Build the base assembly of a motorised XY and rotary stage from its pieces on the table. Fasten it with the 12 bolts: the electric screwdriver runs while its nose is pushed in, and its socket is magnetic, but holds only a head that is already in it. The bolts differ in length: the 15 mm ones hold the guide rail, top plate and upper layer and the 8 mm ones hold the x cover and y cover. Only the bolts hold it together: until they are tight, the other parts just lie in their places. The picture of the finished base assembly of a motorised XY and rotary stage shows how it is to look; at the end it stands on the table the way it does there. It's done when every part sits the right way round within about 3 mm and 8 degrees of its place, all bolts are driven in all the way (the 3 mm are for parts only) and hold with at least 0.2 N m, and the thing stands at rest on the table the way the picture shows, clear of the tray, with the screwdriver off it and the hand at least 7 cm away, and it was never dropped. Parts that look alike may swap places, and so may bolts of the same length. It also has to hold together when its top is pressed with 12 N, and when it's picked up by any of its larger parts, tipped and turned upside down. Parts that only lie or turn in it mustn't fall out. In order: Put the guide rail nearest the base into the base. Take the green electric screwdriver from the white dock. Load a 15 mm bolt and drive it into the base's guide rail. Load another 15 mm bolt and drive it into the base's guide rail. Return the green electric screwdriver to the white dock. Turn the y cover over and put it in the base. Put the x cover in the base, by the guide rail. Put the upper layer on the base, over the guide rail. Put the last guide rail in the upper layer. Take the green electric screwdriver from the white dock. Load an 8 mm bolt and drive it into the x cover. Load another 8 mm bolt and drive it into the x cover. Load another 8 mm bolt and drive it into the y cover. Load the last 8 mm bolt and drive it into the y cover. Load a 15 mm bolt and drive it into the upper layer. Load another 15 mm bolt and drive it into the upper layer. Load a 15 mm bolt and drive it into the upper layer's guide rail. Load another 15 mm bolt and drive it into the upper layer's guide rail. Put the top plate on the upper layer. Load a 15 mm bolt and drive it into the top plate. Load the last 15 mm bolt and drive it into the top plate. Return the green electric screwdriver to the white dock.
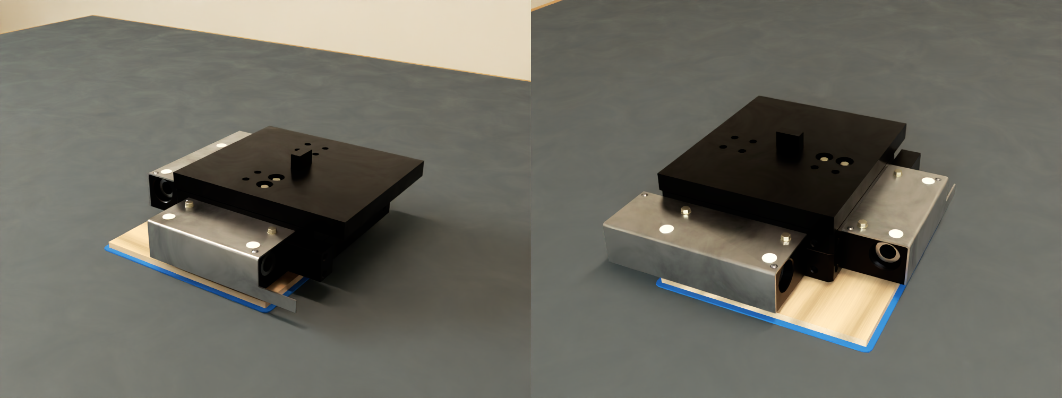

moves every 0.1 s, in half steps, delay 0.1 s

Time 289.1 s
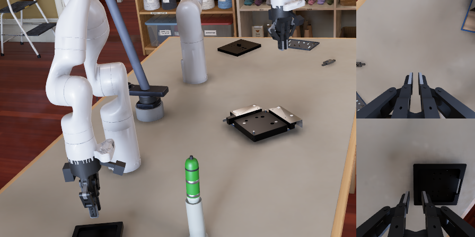C526 R427700533501600496499496400026e436548567 L576675726500600500417500444011e527544761

R501516502
R501526502
R500530500498500501500
R499530498
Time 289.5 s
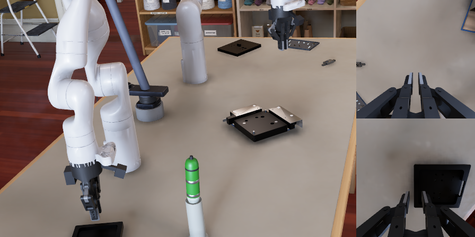C526 R427703533500600496500496400026e436549563 L576675726500600500417500444011e527544761

R499526498
R502524499
R502518499
R502512499
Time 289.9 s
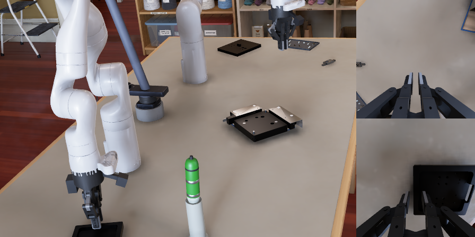C526 R427709533500600496500496400026e434553557 L576675726500600500417500444011e527544761

R499506498
hold
hold
R500500500
